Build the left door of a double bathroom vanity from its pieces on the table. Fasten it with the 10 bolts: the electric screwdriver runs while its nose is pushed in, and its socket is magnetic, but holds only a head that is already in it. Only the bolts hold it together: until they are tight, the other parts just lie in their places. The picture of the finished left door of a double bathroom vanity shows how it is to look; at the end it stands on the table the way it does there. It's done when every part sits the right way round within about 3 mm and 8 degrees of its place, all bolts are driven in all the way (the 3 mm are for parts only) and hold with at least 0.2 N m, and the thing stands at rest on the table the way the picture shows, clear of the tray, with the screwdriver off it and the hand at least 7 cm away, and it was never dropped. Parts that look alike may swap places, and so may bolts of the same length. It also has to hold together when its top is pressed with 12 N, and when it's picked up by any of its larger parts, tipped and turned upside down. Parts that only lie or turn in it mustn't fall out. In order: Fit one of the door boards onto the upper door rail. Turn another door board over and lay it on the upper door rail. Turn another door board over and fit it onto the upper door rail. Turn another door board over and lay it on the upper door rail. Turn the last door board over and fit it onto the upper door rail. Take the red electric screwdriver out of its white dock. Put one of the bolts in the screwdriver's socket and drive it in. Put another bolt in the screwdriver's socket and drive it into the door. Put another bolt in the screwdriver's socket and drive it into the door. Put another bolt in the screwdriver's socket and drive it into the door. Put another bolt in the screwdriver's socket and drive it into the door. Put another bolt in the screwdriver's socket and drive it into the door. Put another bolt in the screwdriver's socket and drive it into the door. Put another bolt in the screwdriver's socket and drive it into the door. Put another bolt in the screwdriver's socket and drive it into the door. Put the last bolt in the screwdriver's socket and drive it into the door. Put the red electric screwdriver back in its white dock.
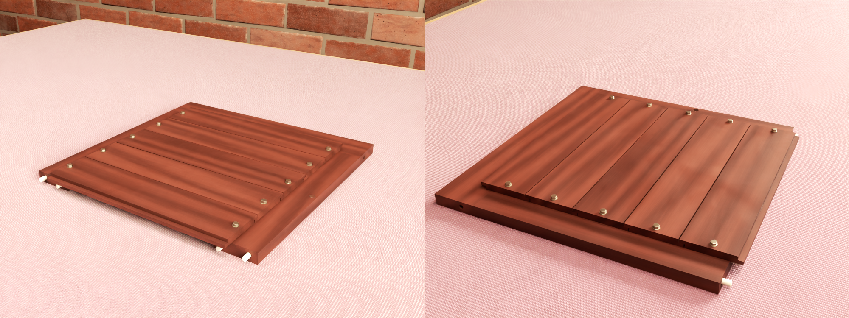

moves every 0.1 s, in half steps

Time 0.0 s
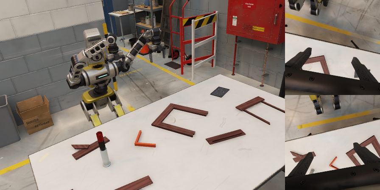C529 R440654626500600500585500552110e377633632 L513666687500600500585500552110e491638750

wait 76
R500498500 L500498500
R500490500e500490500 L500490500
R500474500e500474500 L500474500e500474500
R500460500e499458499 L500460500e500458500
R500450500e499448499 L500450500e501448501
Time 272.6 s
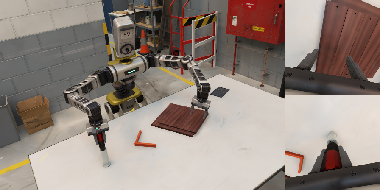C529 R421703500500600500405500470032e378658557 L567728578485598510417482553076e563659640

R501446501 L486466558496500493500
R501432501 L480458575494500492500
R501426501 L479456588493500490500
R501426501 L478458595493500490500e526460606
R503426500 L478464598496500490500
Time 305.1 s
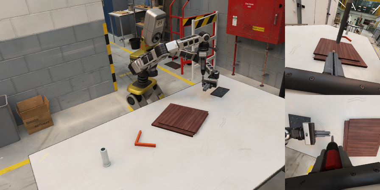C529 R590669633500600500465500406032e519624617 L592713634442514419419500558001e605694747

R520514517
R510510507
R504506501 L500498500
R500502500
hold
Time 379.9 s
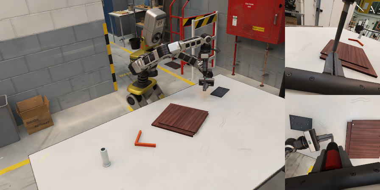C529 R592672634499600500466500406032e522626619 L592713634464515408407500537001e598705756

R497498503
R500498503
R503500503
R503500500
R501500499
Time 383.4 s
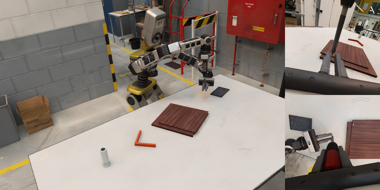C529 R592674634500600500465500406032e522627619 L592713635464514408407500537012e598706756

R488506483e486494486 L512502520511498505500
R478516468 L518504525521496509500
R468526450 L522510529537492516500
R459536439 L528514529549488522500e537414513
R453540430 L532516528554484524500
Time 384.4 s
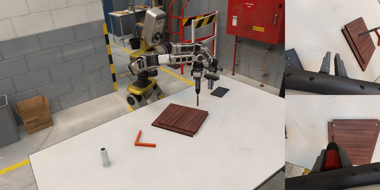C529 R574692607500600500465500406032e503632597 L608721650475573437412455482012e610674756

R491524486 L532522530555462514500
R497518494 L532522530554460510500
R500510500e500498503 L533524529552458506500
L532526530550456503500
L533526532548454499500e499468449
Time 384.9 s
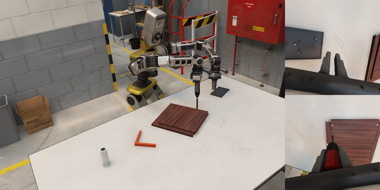C529 R573696606500600500465500406032e502634596 L617728658488595472433471432012e611664745

L532524530547454495496
R500498500 L529522528542460493500
L523518525534466494500
L516512518523476497500
L510506510513486498500
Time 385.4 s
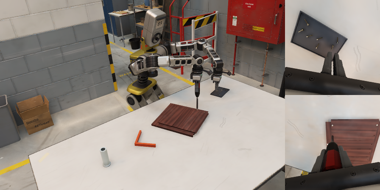C529 R573696606500600500465500406032e502634596 L623733664498600500458499409006e610660733

hold
hold
hold
hold
hold
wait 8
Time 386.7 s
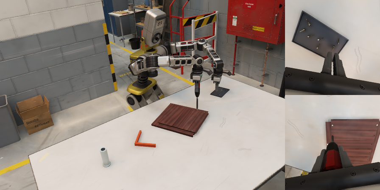C529 R573696606500600500465500406032e502634596 L624733665498600501459500409006e609660732

hold
hold
hold
hold
hold
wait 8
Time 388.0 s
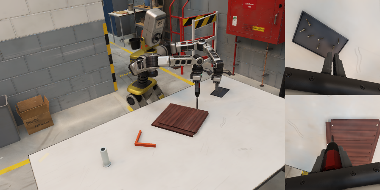C529 R573696606500600500465500406032e502634596 L624733665498600501459500409006e609660732

hold
hold
hold
hold
hold
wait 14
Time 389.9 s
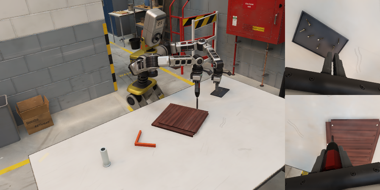C529 R573696606500600500465500406032e502634596 L624733665498600501459500409006e609660732

R500500500 L499506501
R500506497 L497514500500502500500
R499508499 L497524500500504500500
R497504503 L499530499500504500500
R497498506 L500530500500504500500
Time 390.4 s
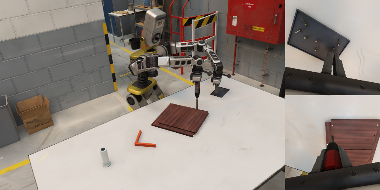C529 R573698606500600500465500406032e502634596 L623738665498600502456500410006e609662731

R503498503 L500522500
L500514500
R499500499 L500510500
R496498499 L500510500
R499498501 L500506500
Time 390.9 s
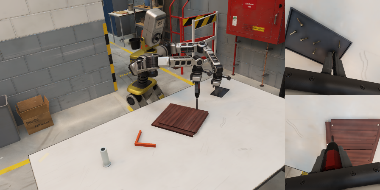C529 R573698606500600500465500406032e502634596 L623742665498600502456500410006e609665731

L500504500
R501498499
L500502500500500500494
R499498499
R499498501
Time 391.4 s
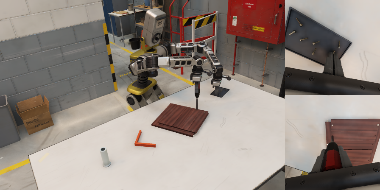C529 R573698606500600500465500406032e502635596 L623742664498600502456500410001e609665731

R504498501
hold
R500498497
R497500497
hold
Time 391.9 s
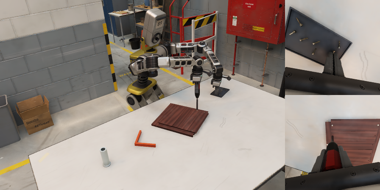C529 R573698606500600501465500406032e502635596 L623742664498600502456500410001e609665731

R500500503
R501500501
hold
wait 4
L500500500
R499500501 L500496500
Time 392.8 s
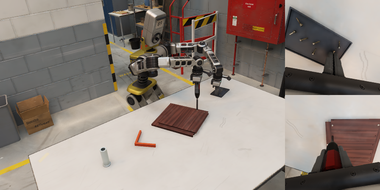C529 R573699606500600500465500406032e502635596 L623742665498600502456500410001e609665731

R499502501 L500492500
L497480497496504502500
R499500499 L493470496492508503500
R497500500 L487464488485518507500
R497500503 L480460478476530510500
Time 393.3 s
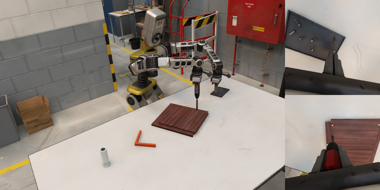C529 R573699606500600500465500406032e502635596 L621735662493600493447491416001e610663734

R500500503 L474460472469540512500
R503498503 L468464470462546514500
R504498501 L465468467456548514500
R504498498 L467470465454546511500
R500498497 L468472467452546507500
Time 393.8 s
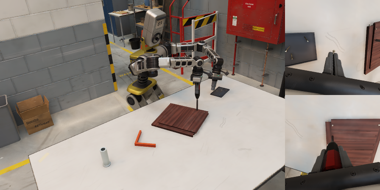C529 R573700606499600500465500406032e503635596 L612726654473589464421458456001e611667743

R497498497 L467472468451544502500
R496498499 L467474468448542500500
R496498502 L468476467445540497500
R500498503 L468478470445536494500
R502498504 L467478471443534493500
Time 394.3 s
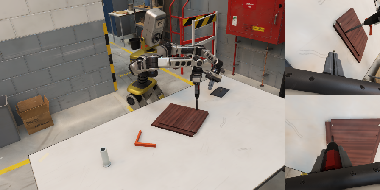C529 R573700606500600500465500406032e502635596 L603719645456565438413452512001e610678749

R503500503 L468480470440530490500
R503500500 L470484471439526489500
R501500496 L468486472439524486500
R498500496 L468488472439520483500
R499500499 L471488475443514484500
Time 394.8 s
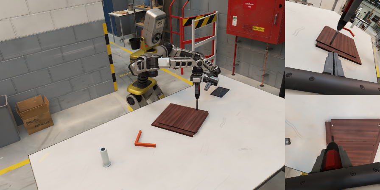C529 R573700606500600501465501406032e502636596 L595715637445530422416482552001e605695750

R499502501 L475488479452512487500
L483492486464508491500
L490496490477506495500
hold
R500502500 L499500499
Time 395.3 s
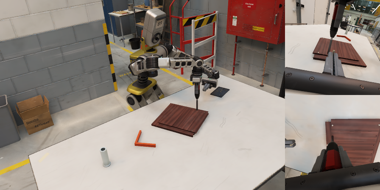C529 R573700606500600500465500406032e502635596 L591714634442514420419500559001e600705747

L499500499499500499500
hold
L500500500
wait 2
R500504500
R500510500
R500514500
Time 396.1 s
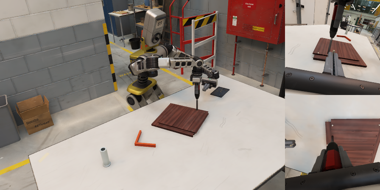C529 R573700606500600500465500406032e502636596 L591713634442514420419500559001e600705747

hold
R500510500
hold
hold
hold
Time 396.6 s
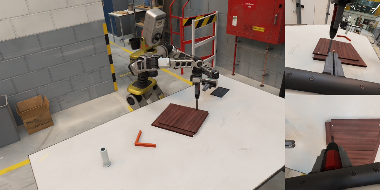C529 R573701606500600500465500406032e502636596 L591713634442514420419500559001e600705747

R500510500
hold
hold
hold
R500510497
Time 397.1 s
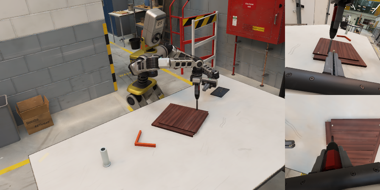C529 R573701606500600500465500406032e502636595 L591713634442514420419500559001e600705747

hold
hold
hold
hold
R500510500
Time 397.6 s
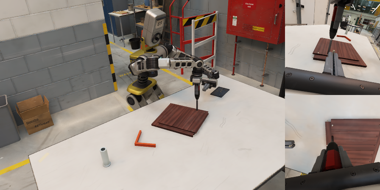C529 R573701606500600500465500406032e502636595 L591713634442514420419500559001e600705747

hold
hold
hold
hold
hold
